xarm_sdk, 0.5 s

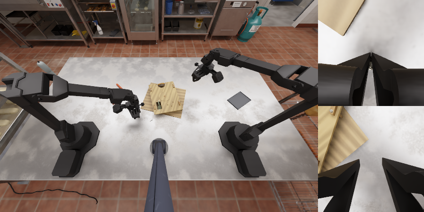R 399 -239 902, 13 11 -98, 64 -77 0, 30. L 220 148 772, 0 0 -100, -95 -31 0, 2. Head 0 60. Camera -93 0 1412, 50 0 -87, 0 -100 0
right.set_servo_cartesian([399.0, -239.3, 902.4, -180.0, -10.1, 39.8])
right.set_gripper_position(390)
left.set_servo_cartesian([219.8, 147.5, 772.0, 180.0, -0.2, -71.9])
left.set_gripper_position(24)
head.move(0.0, 59.9)

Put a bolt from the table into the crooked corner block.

left.set_servo_cartesian([218.5, 149.6, 778.0, 180.1, 0.5, -71.9])
left.set_gripper_position(0)
